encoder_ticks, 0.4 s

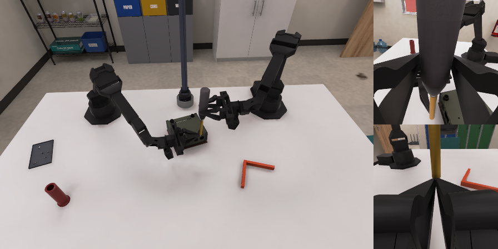R joints 41 39 82 98 63 58, 385 48 140, -23 96 -13, 97 23 1, 0. L joints 33 8 105 101 57 65, 383 66 286, 3 -100 -7, -100 -3 0, 35. Camera 974 6 810, -70 0 -71, 2 100 -2
2512,2494,2983,3164,2764,2709,0,2418,2134,3247,3192,2694,2787,35

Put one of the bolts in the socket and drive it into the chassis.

2512,2494,2983,3169,2764,2709,0,2422,2134,3223,3157,2678,2832,25
